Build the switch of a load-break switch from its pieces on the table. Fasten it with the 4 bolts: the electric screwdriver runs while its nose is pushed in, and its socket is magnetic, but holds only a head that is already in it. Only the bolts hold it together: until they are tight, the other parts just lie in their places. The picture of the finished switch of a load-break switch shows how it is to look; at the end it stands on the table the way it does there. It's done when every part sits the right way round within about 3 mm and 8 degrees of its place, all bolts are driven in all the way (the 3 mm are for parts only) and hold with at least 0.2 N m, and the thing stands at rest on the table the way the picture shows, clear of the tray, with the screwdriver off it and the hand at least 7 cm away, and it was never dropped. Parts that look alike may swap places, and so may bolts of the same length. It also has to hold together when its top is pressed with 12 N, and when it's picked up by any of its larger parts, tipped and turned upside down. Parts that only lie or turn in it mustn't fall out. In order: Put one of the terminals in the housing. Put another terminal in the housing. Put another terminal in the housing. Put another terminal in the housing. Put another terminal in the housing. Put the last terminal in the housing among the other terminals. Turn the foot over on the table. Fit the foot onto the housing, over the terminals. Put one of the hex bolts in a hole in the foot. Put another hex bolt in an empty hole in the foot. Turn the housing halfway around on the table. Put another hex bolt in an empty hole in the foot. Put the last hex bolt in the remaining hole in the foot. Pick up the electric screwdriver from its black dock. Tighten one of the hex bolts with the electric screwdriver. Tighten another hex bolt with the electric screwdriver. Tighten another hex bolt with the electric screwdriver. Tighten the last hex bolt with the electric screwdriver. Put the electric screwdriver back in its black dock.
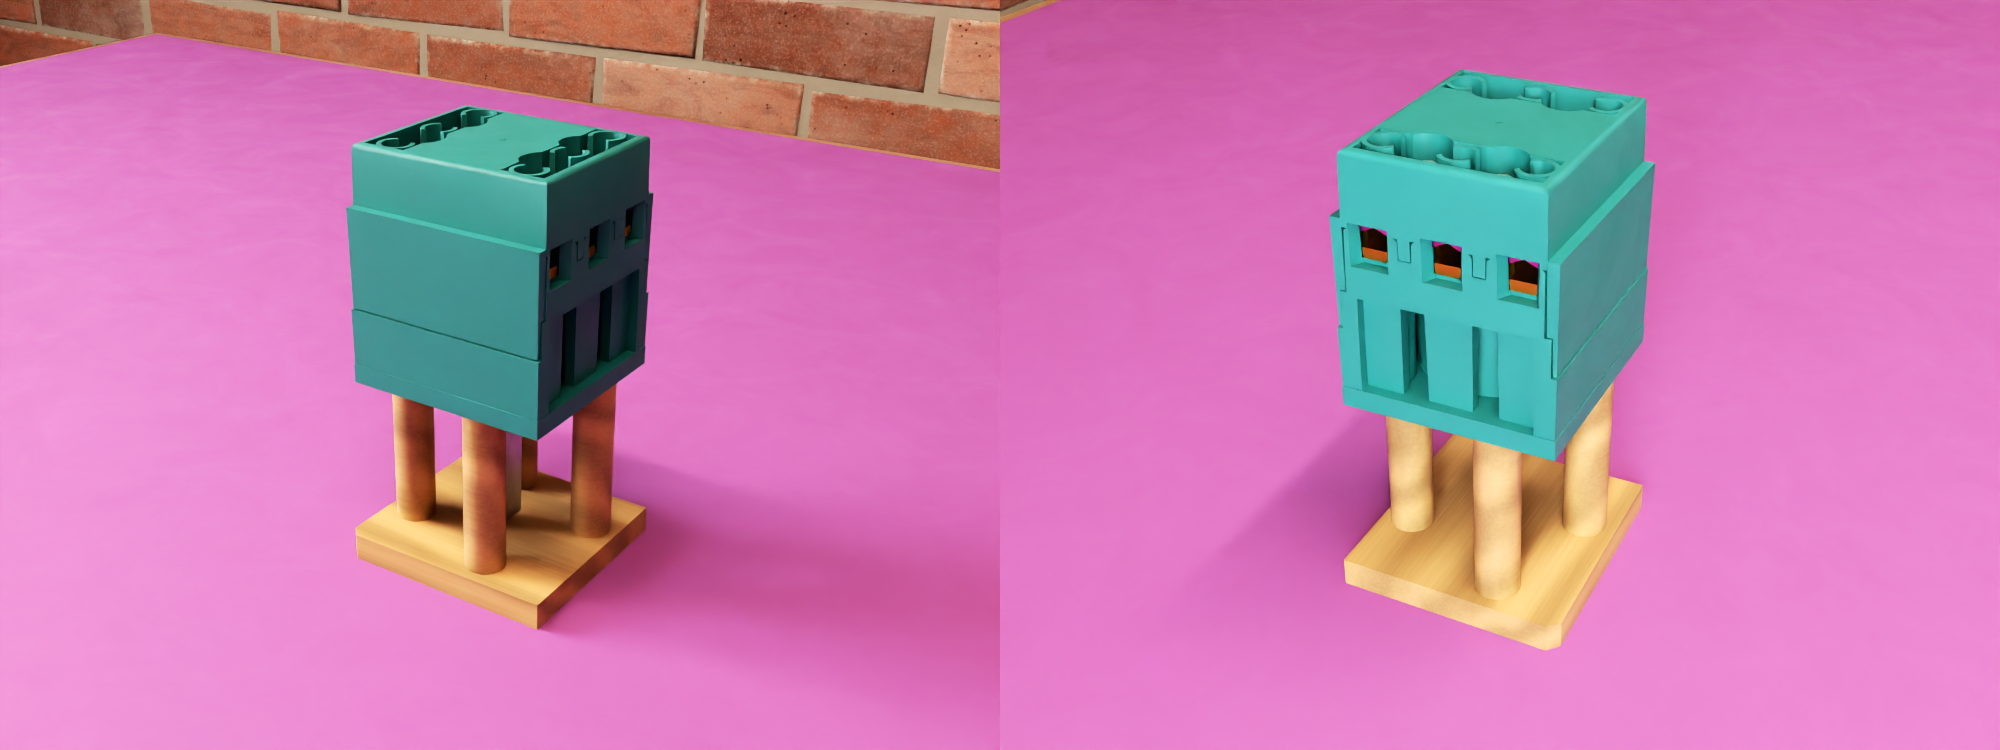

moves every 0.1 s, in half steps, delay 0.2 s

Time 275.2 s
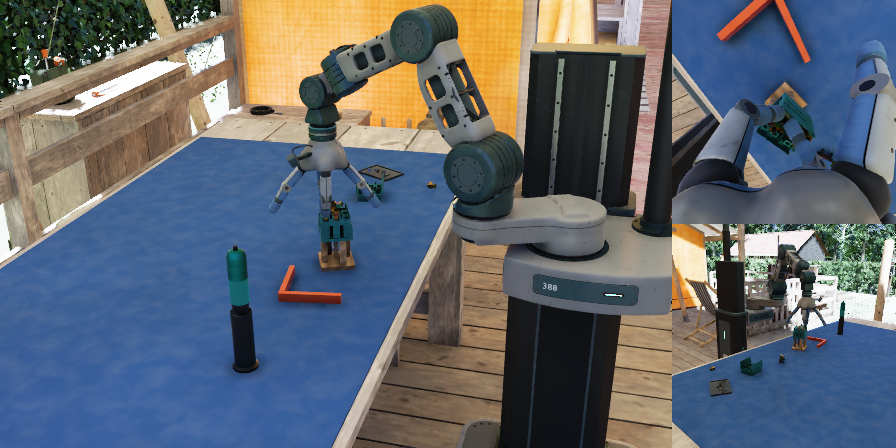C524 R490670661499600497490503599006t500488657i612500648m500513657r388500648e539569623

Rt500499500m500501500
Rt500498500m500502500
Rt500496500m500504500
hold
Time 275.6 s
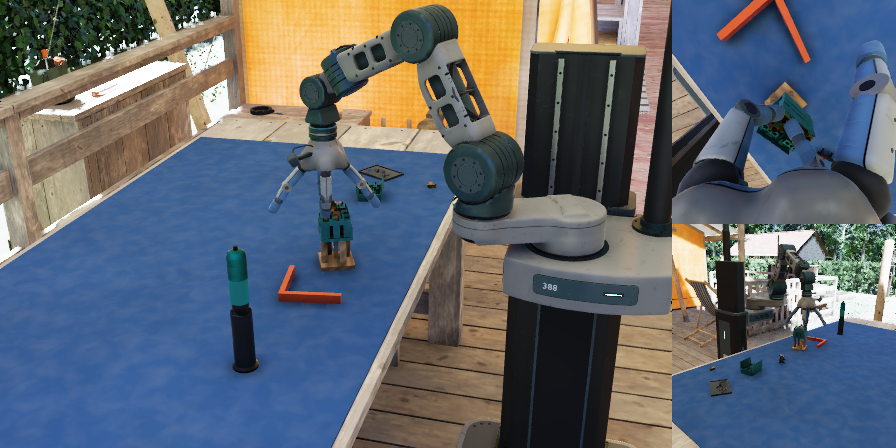C524 R490669661499600497490503599007t500488657i612500648m500513657r388500648e539569623

Rt500497500i502500499m500502500r499500499
Rt500498500i507500495r493500495
Rt500498500i509500493m500501500r491500493
R501498503i508500493m500501501r491500493
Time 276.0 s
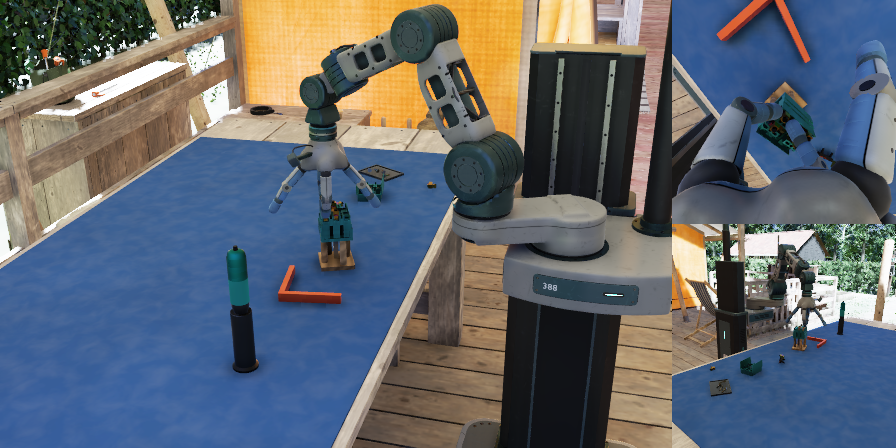C524 R490669661499600497490503599014t500484657i612500647m500517657r388500648e539569623

R500496507504500498500i506500495r494500495
R501496510506500499500i504500497r496500496
R499498512
R499498512i501500499
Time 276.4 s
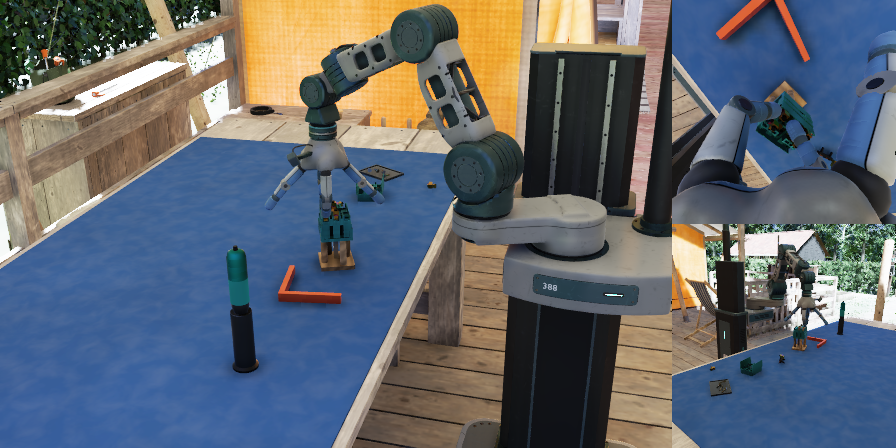C524 R490669662500600498490502599017t500482657i621500640m500518657r379500641e539569623

R498498513501500498500
hold
R499500504
R500500500
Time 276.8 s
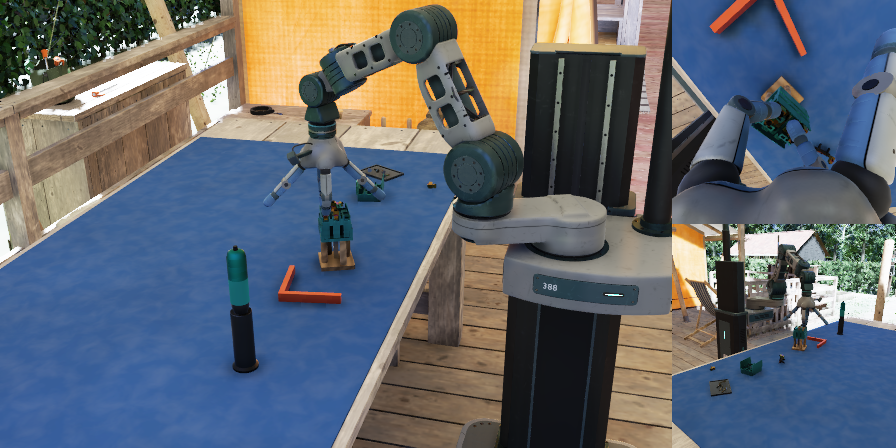C524 R490669664500600500489500599018t500481657i624500638m500518658r376500639e539570623

R501498496
R500494493
R502490494
R502482497
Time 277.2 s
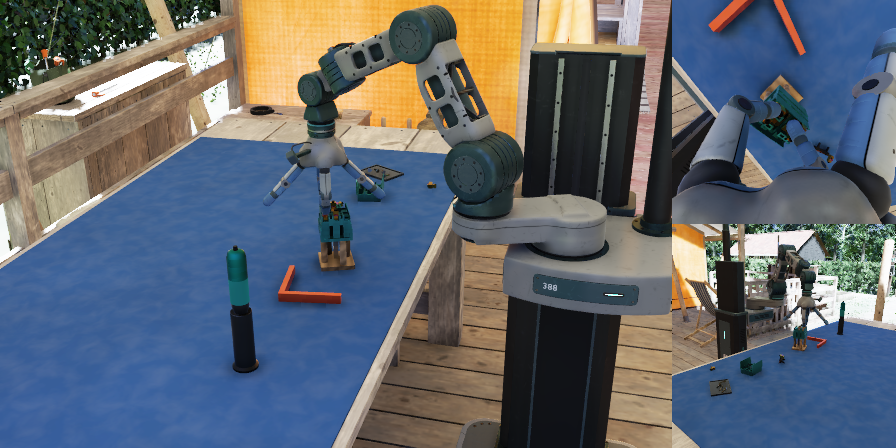C524 R490668664500600500489500599018t500481657i624500638m500518658r376500639e539570623

R506472499
R508468503
R511472505
R509482504
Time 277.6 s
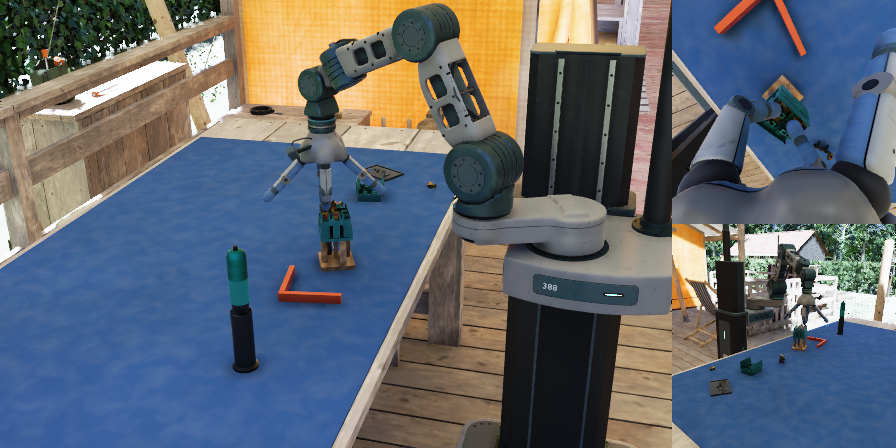C524 R490665664500600500489500599017t500481657i624500638m500518658r376500639e540569622

R506492502
hold
hold
hold
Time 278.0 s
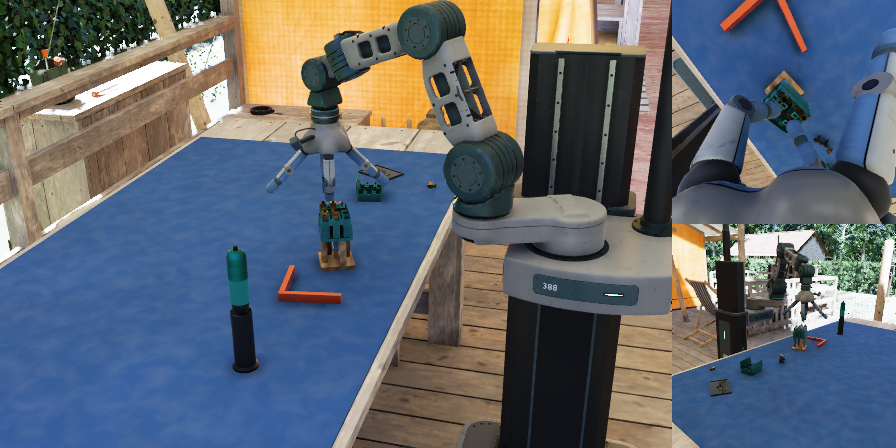C524 R492661664500600500490500599017t500481657i624500638m500518658r376500639e542567621

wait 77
B499500500
B492500501
R500500500 B480500501
R499500502 B466500502
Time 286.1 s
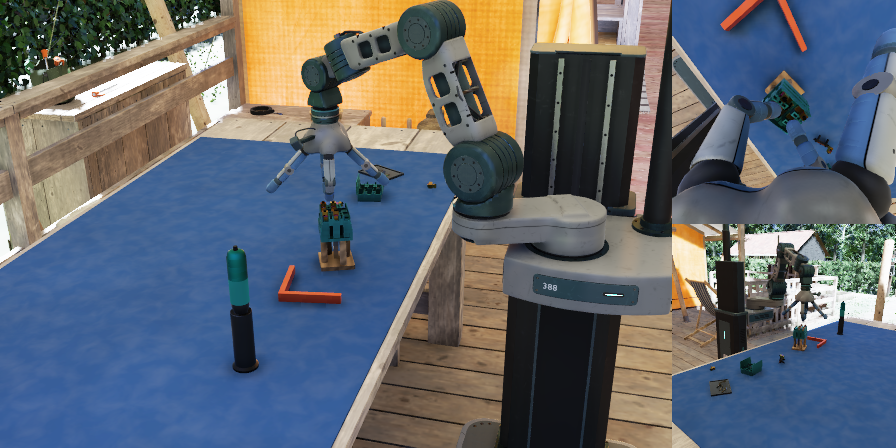C524 R492661664500600500490500599017t500481657i624500638m500518658r376500639e542567621

R500500500 B455500503
R499500497499498502500 B447500504
R499500497 B441500505
B438500505
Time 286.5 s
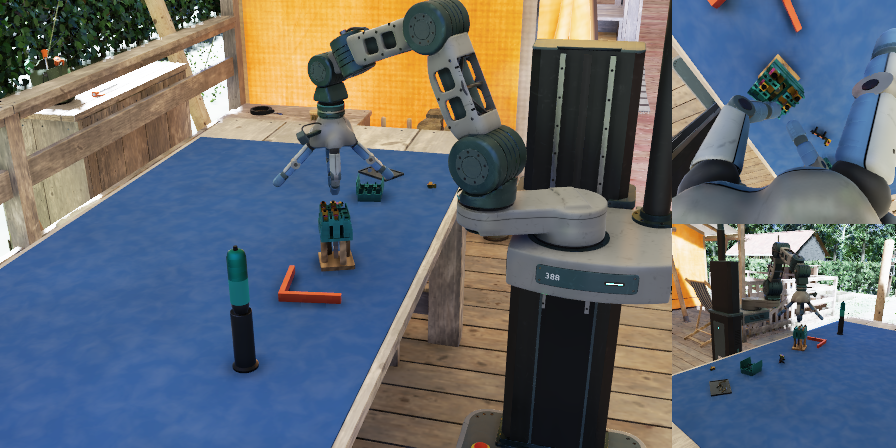C524 R496661676500600500489500599017t500481657i624500638m500518658r376500639e546567633

R500500500 B439499505
B444499505
B451500503
R501500503 B461500500
